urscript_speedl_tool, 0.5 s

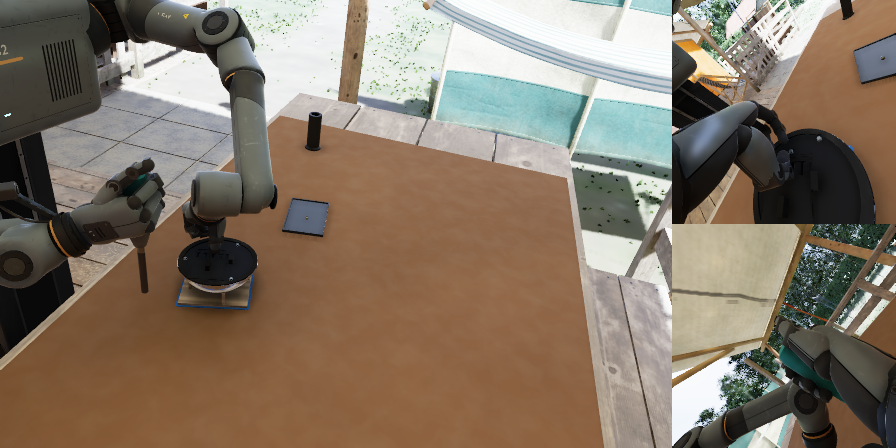R -218 395 703, 44 -33 84, 84 -17 -51, 0, tips 69 94 78, 24 36 85, 6 25 70, -12 22 62. L -182 643 870, 0 100 8, 48 7 -88, 2, tips 17 -33 107, 25 -60 109, 6 -44 75, -13 -40 66. Base. Camera 1478, 6 55 83, 99 -10 0

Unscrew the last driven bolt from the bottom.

speedl(in_tool([0.000, 0.000, 0.000, 0.00, 0.00, 0.00]), a=5) # right
rq_move(255) # right
set_thumb([0.000, 0.000, 0.000]) # right
set_index([0.000, 0.000, 0.000]) # right
set_middle([0.000, 0.000, 0.000]) # right
set_ring([0.000, 0.000, 0.000]) # right
speedl(in_tool([-0.001, -0.012, -0.002, -0.04, 0.05, 0.69]), a=5) # left
rq_move(249) # left
set_thumb([0.000, 0.000, 0.000]) # left
set_index([0.000, 0.000, 0.000]) # left
set_middle([0.000, 0.000, 0.000]) # left
set_ring([0.000, 0.000, 0.000]) # left
set_base([0.000, 0.000, 0.000])
